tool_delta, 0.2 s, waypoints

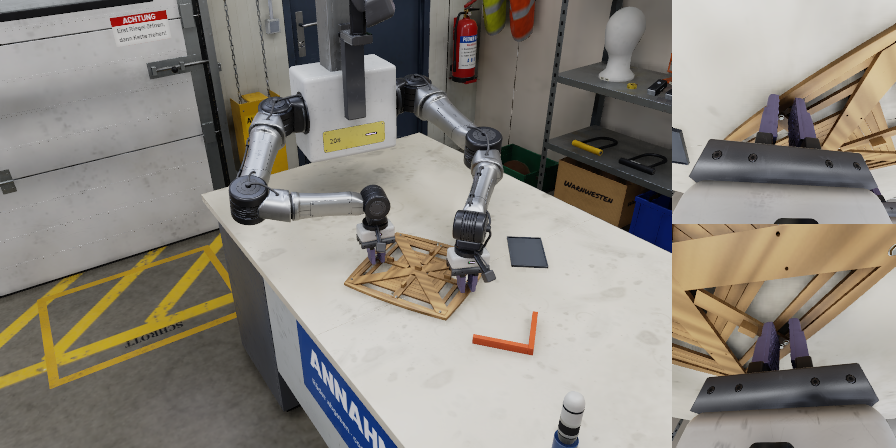R 58 869 1289, 0 100 0, -97 0 -26, 16. L 279 870 1141, 0 100 0, -100 0 -9, 16. Base. Camera 896, -3 51 86, 100 6 0

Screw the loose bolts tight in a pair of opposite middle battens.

R499502501500500517500 L500501500500500512500 B500500500
